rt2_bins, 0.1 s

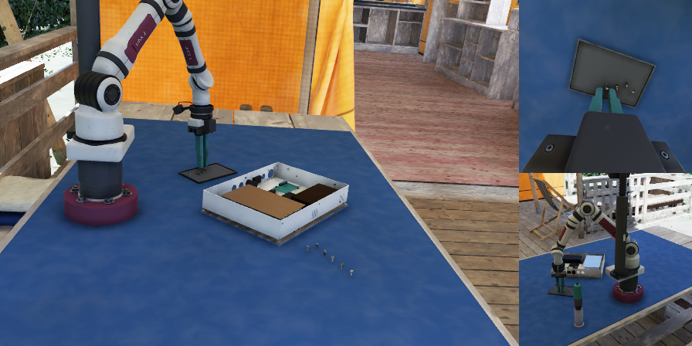R 225 304 25, 6 -4 -100, -57 -82 0, 11. Camera 283 -1167 557, 7 93 -35, 100 -5 8

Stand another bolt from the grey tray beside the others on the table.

0 128 128 126 128 128 128 220
